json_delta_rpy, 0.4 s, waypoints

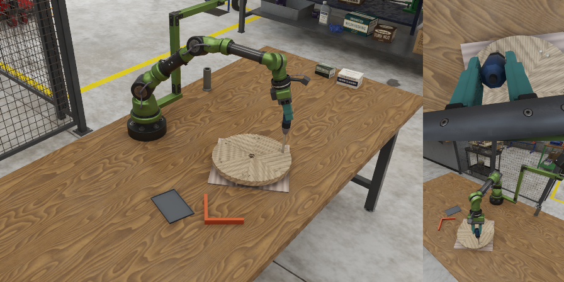R 564 214 220, 24 18 -95, 58 -81 -1, 31. Camera 1272 -1065 1079, -53 63 -57, 76 65 2

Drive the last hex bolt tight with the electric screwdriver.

{"arm": {"position": {"x": -1.0, "y": 0.9, "z": 7.4}, "rotation": {"roll": -0.1, "pitch": 0.0, "yaw": -0.1}, "grip": 0.00}}
